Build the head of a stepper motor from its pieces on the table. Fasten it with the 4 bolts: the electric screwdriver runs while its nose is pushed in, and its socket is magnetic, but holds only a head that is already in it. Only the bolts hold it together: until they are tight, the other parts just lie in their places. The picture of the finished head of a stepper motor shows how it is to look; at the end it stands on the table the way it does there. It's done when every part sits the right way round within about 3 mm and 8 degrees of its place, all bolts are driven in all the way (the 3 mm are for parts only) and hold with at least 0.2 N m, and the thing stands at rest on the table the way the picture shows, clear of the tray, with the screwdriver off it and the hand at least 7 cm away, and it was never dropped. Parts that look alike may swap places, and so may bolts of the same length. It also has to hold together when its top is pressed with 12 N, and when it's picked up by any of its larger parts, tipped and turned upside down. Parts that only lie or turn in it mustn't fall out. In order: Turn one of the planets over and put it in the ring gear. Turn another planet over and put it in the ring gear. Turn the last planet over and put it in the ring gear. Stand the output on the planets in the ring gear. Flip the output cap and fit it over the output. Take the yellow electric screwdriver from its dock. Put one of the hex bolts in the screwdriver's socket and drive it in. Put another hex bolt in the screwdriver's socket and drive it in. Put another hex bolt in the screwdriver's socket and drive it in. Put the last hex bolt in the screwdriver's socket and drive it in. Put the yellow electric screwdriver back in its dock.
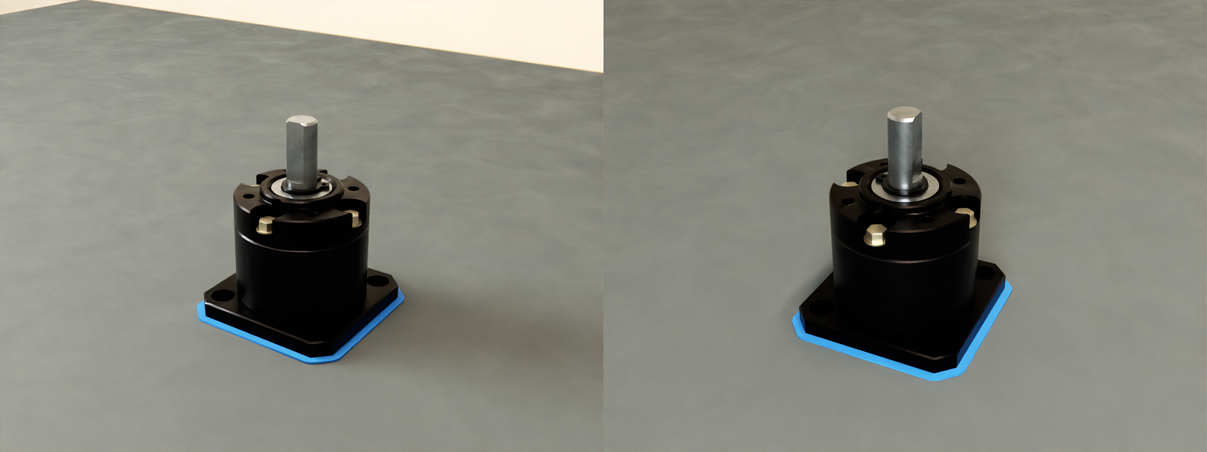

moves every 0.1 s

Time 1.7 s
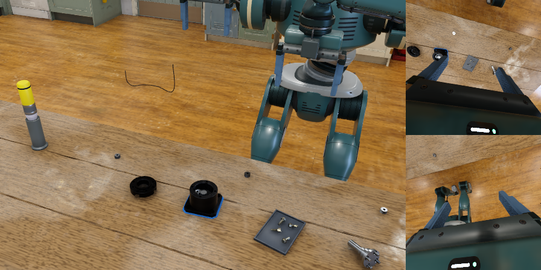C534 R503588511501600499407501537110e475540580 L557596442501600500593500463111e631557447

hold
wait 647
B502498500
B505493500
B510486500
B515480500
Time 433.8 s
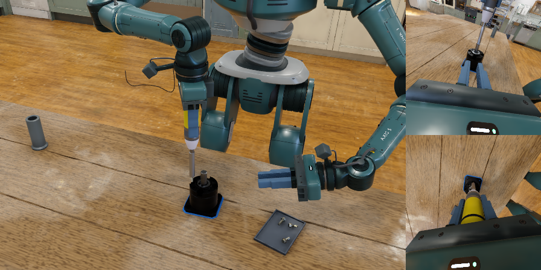C534 R495618431500600500486500599035e444567487 L533645422403519513513500599016e634605467

R501503500
hold
hold
hold
hold
R500499500
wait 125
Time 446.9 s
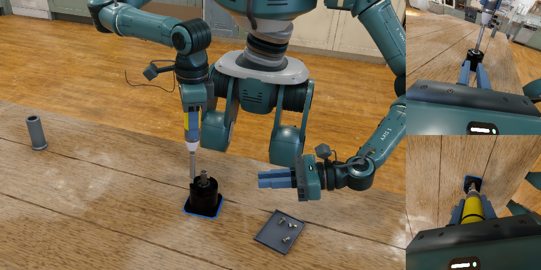C534 R495619431500600500485501599035e444568487 L533645422403519513513500599016e634605467

hold
hold
hold
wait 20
R500500501
R500502501
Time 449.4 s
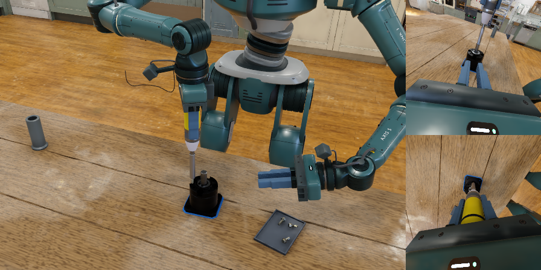C534 R495619431500600500485501599035e444568487 L533645422403519513513500599016e634605467

R500503501
R499503500
R500503500
R500503500
R500502501
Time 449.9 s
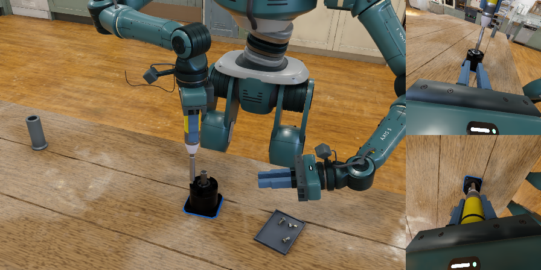C534 R495621431500600500485500599035e444569487 L533645422403519513513500599016e634605467

R500501501
hold
hold
R500499500
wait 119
L500500500499500500494
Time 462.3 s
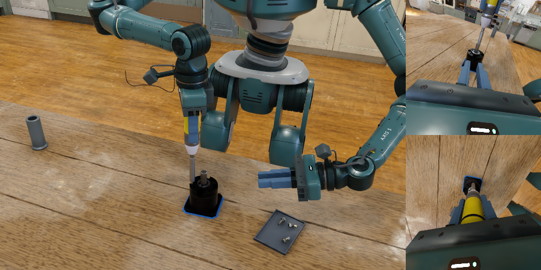C534 R495622432500600500485501599035e444569487 L533645422403519513513500599016e634605467

R500500500 L500500500497500499500
R500501500 L501501499495501498500
R501503500 L502503499491502496500
R501504500 L502504498487504494500
R500505500 L502504498485505492500
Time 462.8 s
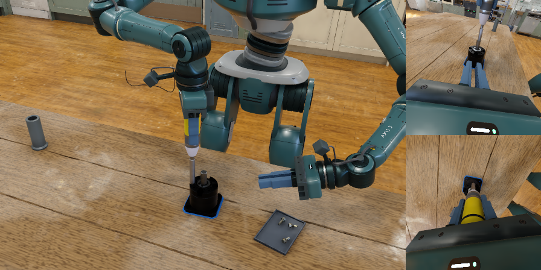C534 R495623432500600500485501599035e444570487 L534646422404526513516511598010e635603466

R500504500 L502505497484505492500e505489490
R500506500 L502506497483506491500
R500506500 L503506497483506491500
R500505500 L503505498483507492500
R500505500 L503505498484508492500
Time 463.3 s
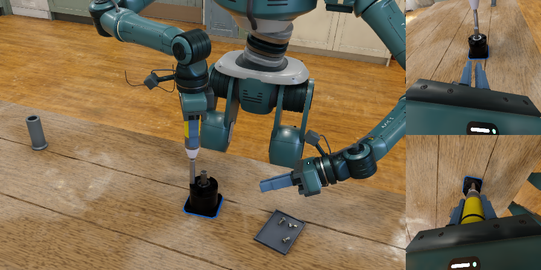C534 R495624431500600500485500599035e445570487 L535648420411544512530536588010e637598461

L502504497484509491500
R500505501 L503504496484509491500
L503504496485509491500
L503505497485510491500
R499505500 L503505497485510491500
